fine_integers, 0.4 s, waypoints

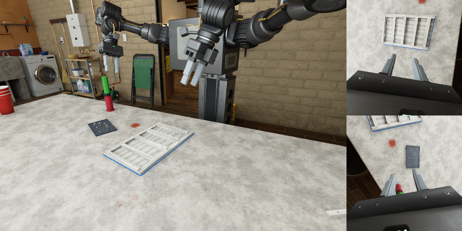R 490 -216 247, 27 29 -92, 96 4 29, 44. L 468 256 250, 29 -26 -92, -96 -4 -29, 44. Base. Camera 930 638 388, -65 -65 -40, -70 71 -3
49050,-21596,24737,-20788,-22674,-6367,4370,46847,25594,24992,-21639,21638,-6217,4369,0,0,0

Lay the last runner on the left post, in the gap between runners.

49912,-19095,24820,-20186,-23134,-6253,4370,45567,27963,24921,-22092,21054,-6251,4369,6,1,1669
